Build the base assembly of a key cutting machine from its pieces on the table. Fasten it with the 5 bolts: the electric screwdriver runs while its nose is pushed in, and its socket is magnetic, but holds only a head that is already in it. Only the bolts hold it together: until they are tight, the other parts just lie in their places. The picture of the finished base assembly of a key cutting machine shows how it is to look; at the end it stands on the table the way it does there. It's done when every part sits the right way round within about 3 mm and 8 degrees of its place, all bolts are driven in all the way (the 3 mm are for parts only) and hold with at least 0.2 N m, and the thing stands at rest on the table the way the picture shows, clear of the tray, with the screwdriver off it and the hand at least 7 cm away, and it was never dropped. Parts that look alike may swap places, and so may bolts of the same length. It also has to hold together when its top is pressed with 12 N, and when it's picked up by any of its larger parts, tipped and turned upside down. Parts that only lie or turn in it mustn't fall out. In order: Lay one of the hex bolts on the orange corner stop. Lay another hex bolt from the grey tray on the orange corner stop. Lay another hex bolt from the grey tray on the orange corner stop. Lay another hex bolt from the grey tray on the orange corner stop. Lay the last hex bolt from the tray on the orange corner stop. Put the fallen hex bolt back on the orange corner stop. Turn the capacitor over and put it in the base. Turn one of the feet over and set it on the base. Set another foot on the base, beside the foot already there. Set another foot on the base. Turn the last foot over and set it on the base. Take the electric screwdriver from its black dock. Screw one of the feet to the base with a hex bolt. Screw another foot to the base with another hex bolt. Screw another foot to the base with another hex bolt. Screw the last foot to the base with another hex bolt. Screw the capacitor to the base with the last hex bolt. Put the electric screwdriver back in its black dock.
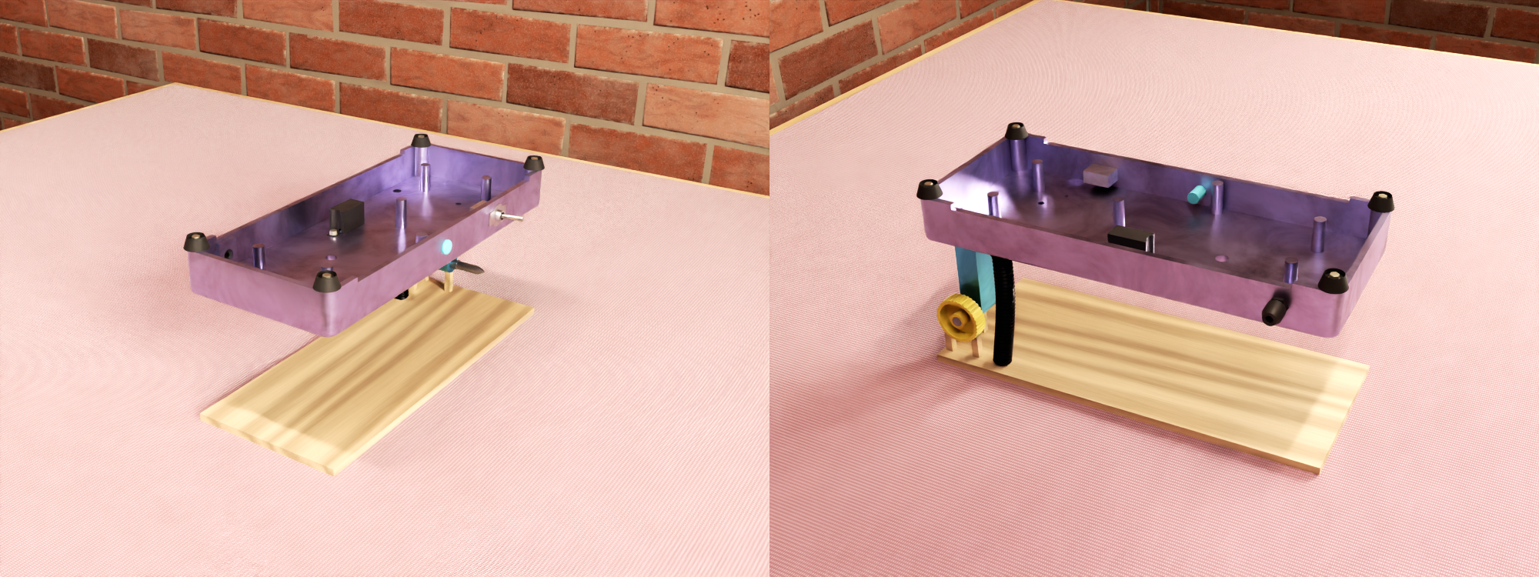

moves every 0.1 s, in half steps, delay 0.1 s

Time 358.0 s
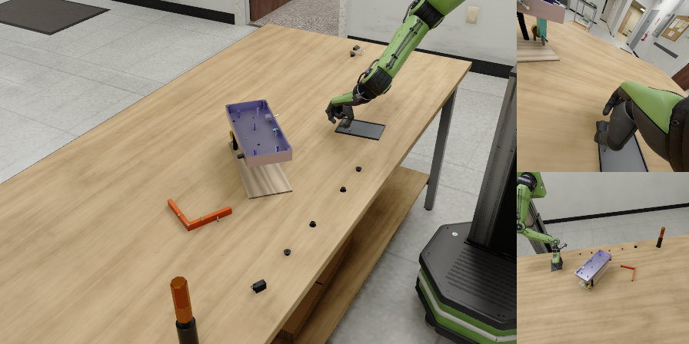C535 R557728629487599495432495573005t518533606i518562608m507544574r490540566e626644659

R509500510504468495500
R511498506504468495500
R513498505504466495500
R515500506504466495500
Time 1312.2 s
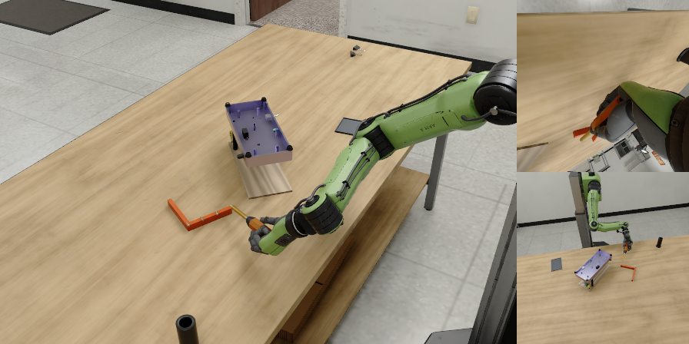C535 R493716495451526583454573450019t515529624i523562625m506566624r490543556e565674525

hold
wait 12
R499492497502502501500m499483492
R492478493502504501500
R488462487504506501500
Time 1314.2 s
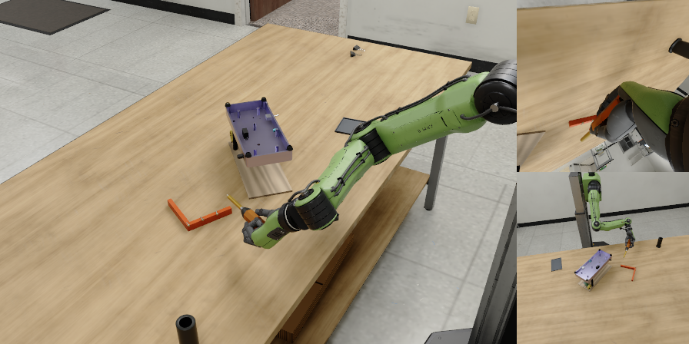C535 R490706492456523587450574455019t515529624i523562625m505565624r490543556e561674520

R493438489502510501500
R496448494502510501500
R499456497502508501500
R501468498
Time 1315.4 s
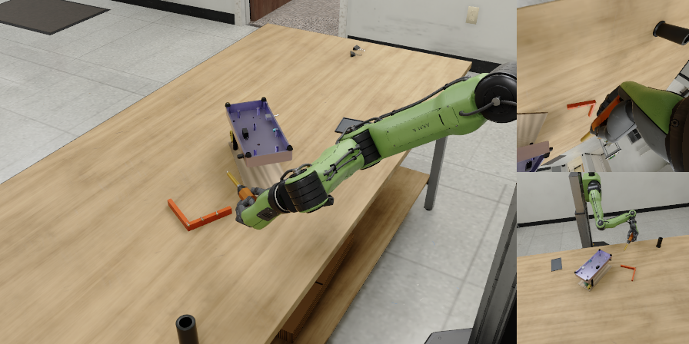C535 R488689489465522591446575461019t514529624i523561625m505565624r490543556e554672513

R503488499
R503472499e500474500
R500456500500500500500e502454501
R501448503e504442501
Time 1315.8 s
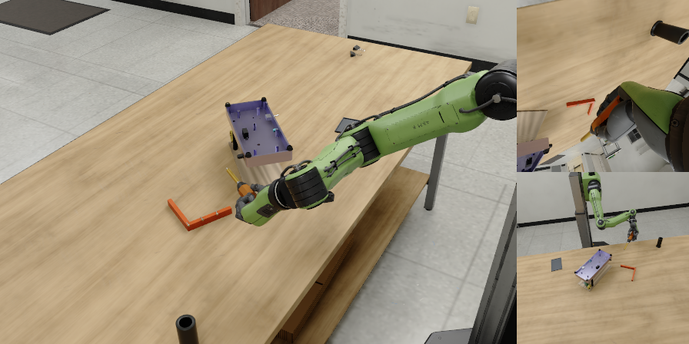C535 R488685489465521591446575462019t514529624i523561625m505565624r490543556e554670512

R502448501e504442501
R502454501e504448501
R500468500e504460501
R502486501
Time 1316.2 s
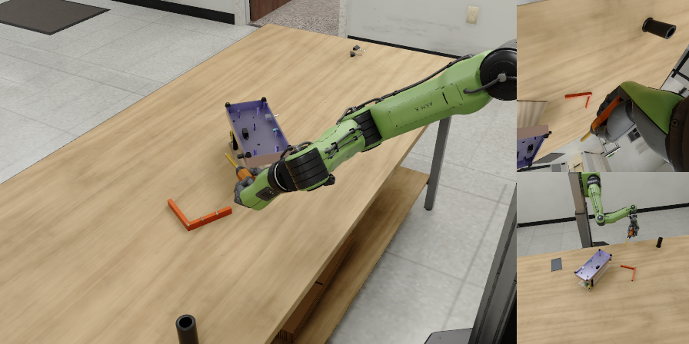C535 R488674489465521591446575462019t514529624i523561625m505565624r490543556e554659512

hold
hold
hold
hold
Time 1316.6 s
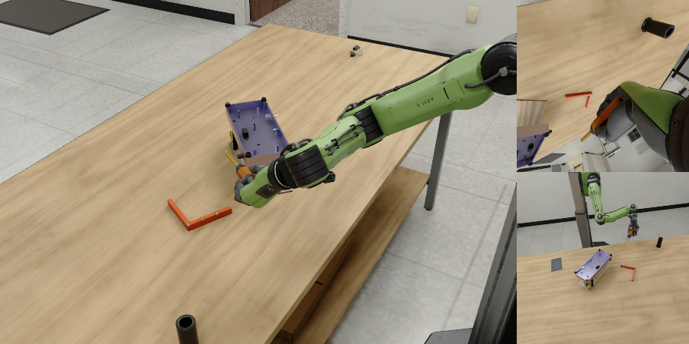C535 R488674490465521591446575462019t514529624i523561625m505565624r490543556e554657513

hold
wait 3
R501498503 B496500492
R503500516504506501500 B487500476
R505504543507512505500m501483492 B478501458
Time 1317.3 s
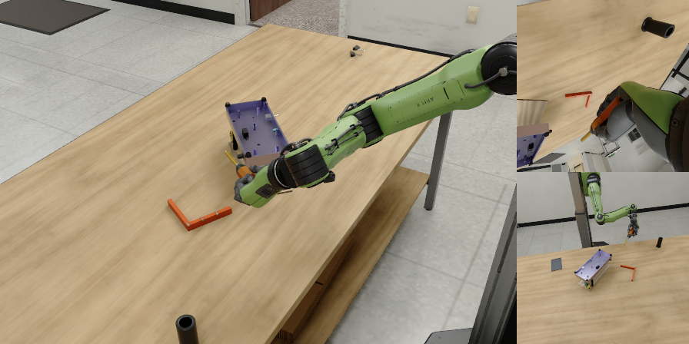C535 R489674491466521592446575462019t514529624i523561625m505565624r490543556e555657514

R512506560509516505500 B471501445
R514508554507516505500 B468502440
R510504531506510502500 B469502442
R503498503t502527490m499484493 B475501453
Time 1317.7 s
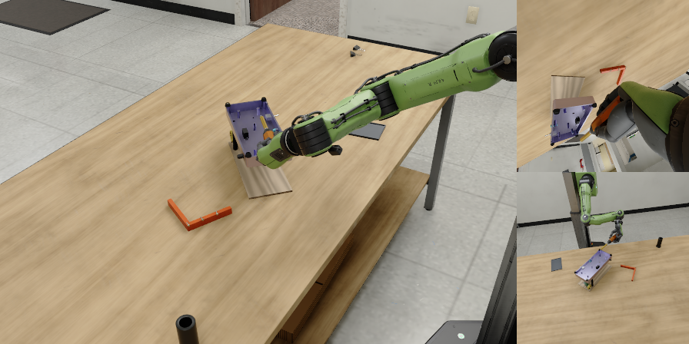C535 R506675535490515598436575482019t514529624i523561625m507566624r490543556e572654542

R494492476498494499500 B483501470
R484490456492488499500 B493500486
R481490448490484498500 B501500494
R485494460494488498500m499483492 B505500490
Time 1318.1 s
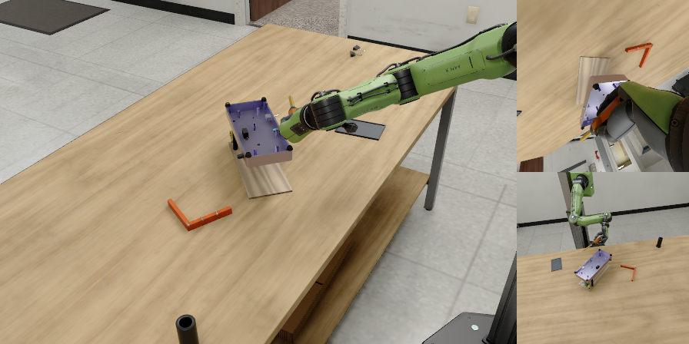C535 R518675554497517599435575485019t514529624i523561625m506566624r490543556e586655556

R496498488 B507500480
R508500514502504501500 B510500471
R512502526504508501500 B513500463
R512504526506510500500t503527490 B515500455
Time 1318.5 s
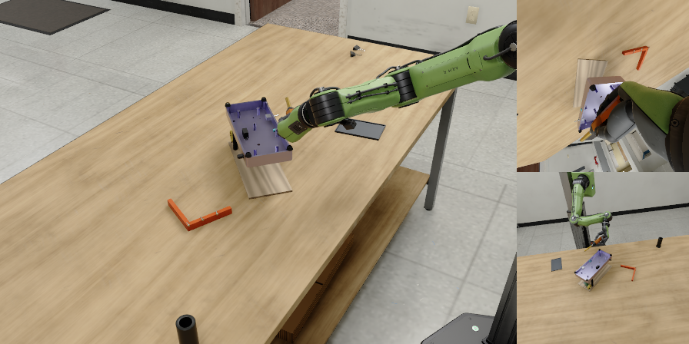C535 R518674557499519598436575485019t514529624i523561625m506566624r490543556e587656557

R511504521506510500500 B518499448
R513504522506508502500 B520499442
R514504520504508501500 B522499437
R513504516504506500500 B524499433
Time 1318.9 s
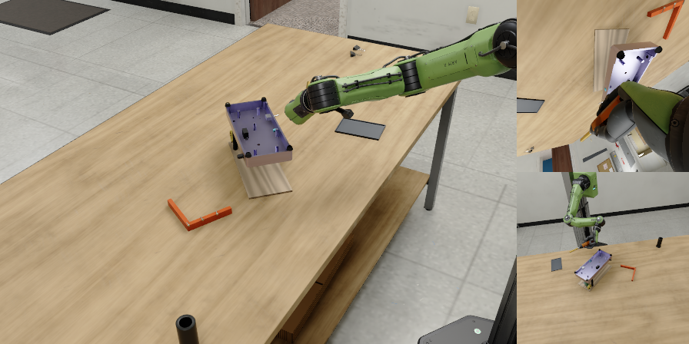C535 R529675581521515597434575503019t515529624i523561625m506565624r490543556e595654568

R512502513504506500500 B526498427
R513502511504506500500 B526498423
R513502511 B527498422
R510502508502502501500 B528498420
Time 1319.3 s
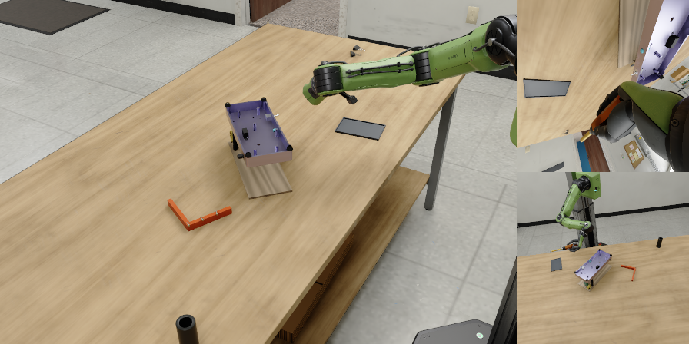C535 R548676607546512588438575522019t515529624i523561625m506565624r490543556e608653579

R506500502500502500500 B529498418
R506500502501502498500 B529498418
B528498419
R500498500 B527498421
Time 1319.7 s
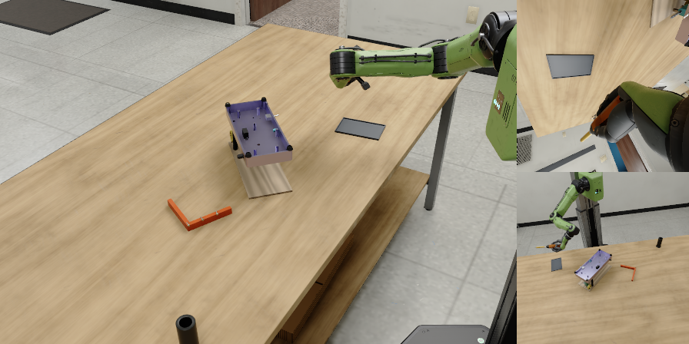C535 R574677628567511573446575539019t515529624i523561625m506565624r490543556e624652586

R499496497 B527498423
R495496496499498502500 B526498426
R489496496 B524498431
R486494497499496502500 B522498437
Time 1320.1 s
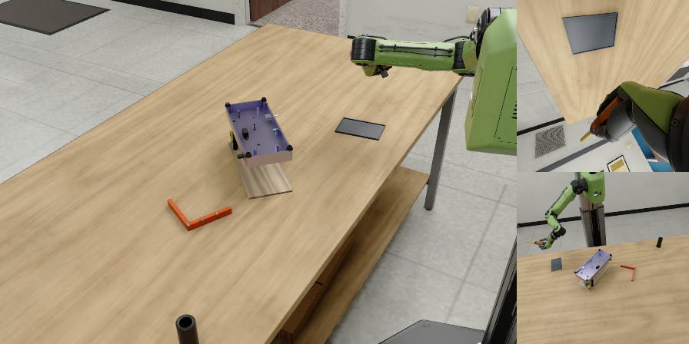C535 R601677642582511555456575550019t515529624i523561625m506565624r490543556e639652589

R484494496497494501500 B521498443
R481492495497494503500 B518499450
R478492496499494504500 B516499456
R477492498499492504500 B513499463
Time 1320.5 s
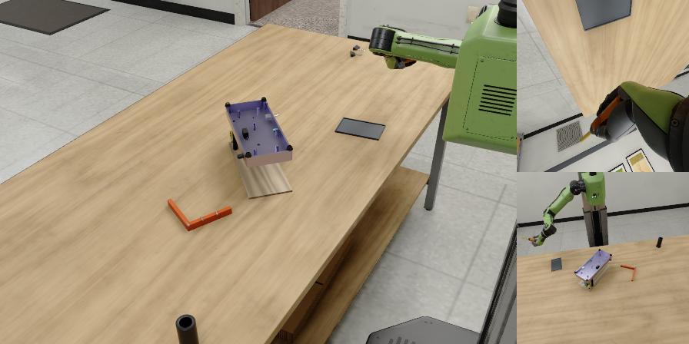C535 R620676648589514543462575554019t515529624i523561625m506565624r490543556e650653588

R477492498497492503500 B511499470
R475492499497492503500 B508499478
R473492498499492504500 B504499486
R471492498498490506500
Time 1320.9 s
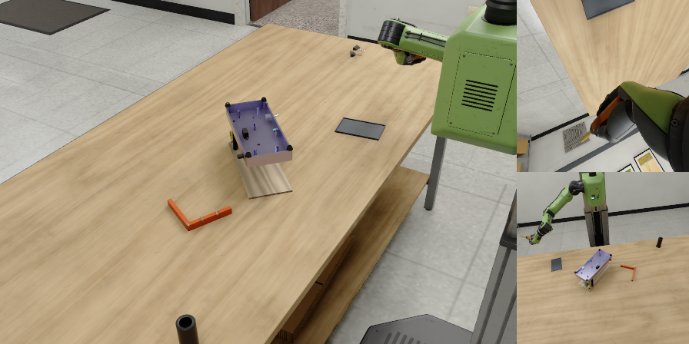C535 R626675650590517539462575554019t515529624i523561625m506565624r490543556e653655588

R474492497497490503500
R477494498497492503500
R485498499
R494498500
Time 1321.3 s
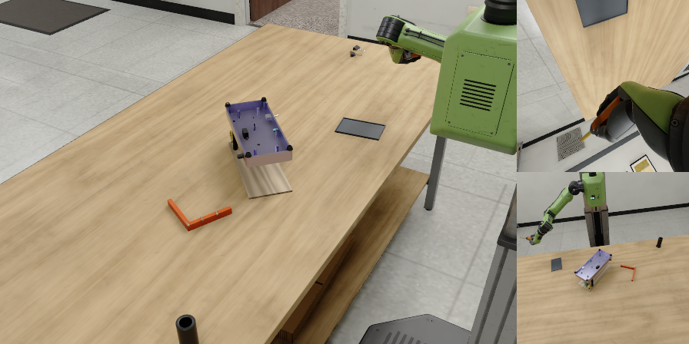C535 R622674650587521544457575550019t515529624i523561625m506565624r490543556e651657587

hold
hold
hold
hold
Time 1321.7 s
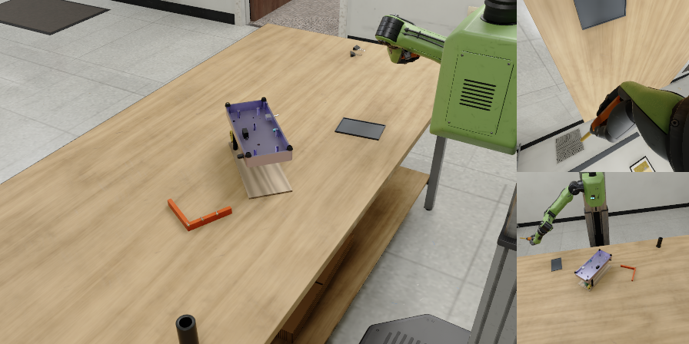C535 R621674650587521544456575550019t515529624i523561625m506565624r490543556e651657587

hold
B500500500
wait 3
R498506499
R499520497e500522500
R501538498e499542502
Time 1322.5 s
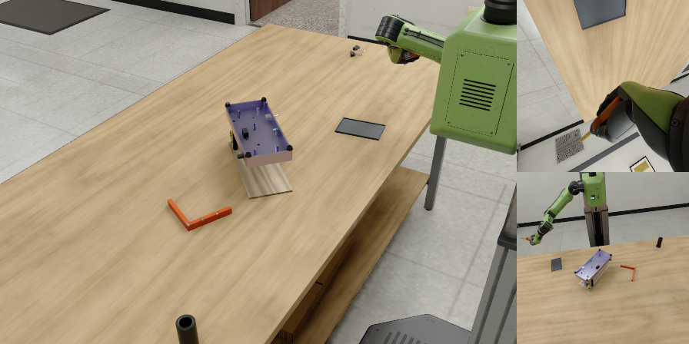C535 R621674650587521544456575550019t515529624i523561625m506565624r490543556e651657587

R500548500e499554502
R497548501e499554502
R498542499e497550501
R499530497e499540504
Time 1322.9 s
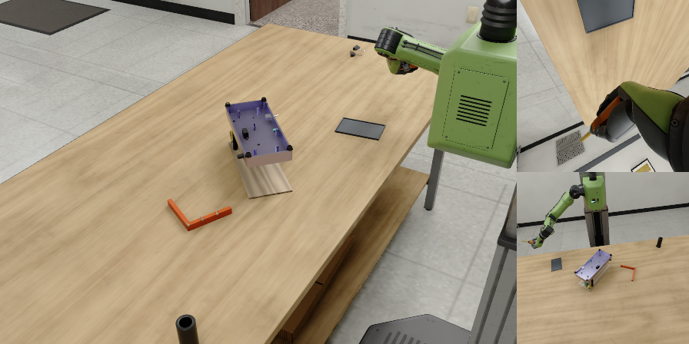C535 R621683650587522544456575549019t515529624i523561625m506565624r490543556e651667587

R499514497
hold
hold
hold
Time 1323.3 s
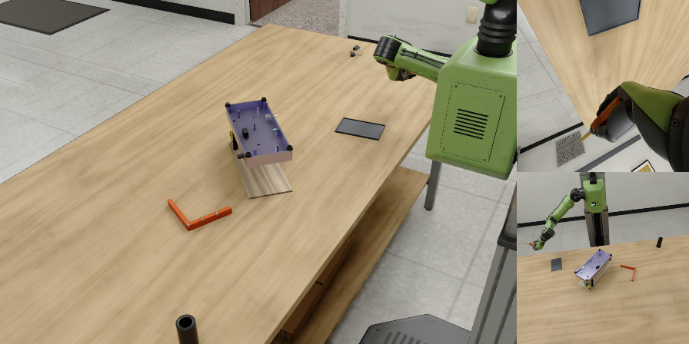C535 R621689650587521544456575550019t515529624i523561625m506565624r490543556e651672587

hold
hold
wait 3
R496496500501500503500
R484494503502504507500m500484493
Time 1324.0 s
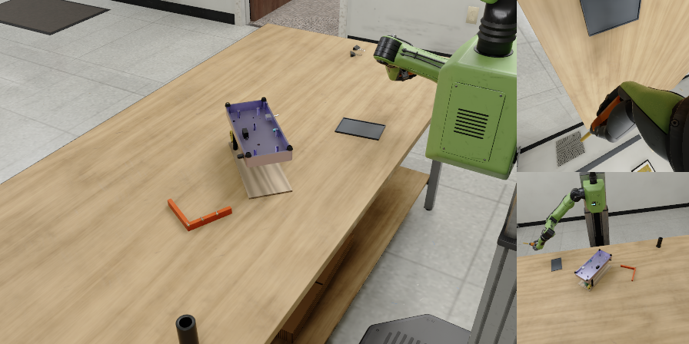C535 R621689650587521544456575550019t515529624i523561625m506565624r490543556e651672587

R471490504501506515500
R457484505501508520500
R447478506502510524500
R437474509502510529500
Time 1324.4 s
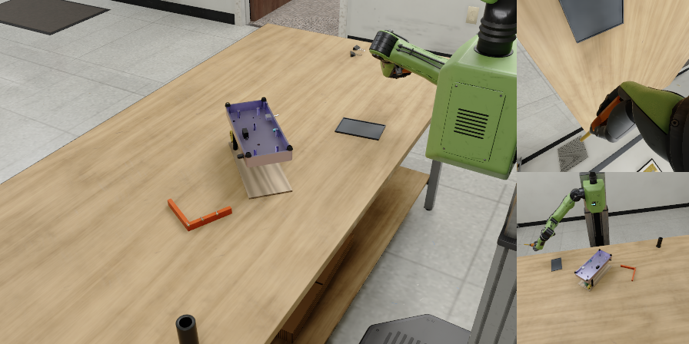C535 R615687651586530541451570552019t515529624i523561625m507565624r490543556e645673588

R431470508503510531500
R426466509503510533500
R423462507501508532500
R420456502501508532500
